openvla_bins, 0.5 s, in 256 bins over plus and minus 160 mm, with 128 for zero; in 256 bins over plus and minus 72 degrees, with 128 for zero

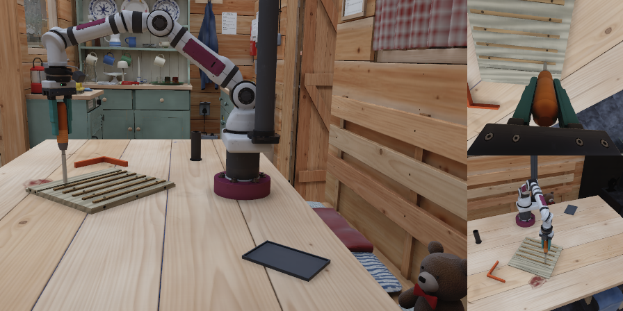R -481 -71 1198, -2 98 22, -57 17 -80, 30. Camera 1149, 2 -98 -22

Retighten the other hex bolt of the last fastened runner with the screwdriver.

154 113 168 128 128 128 2
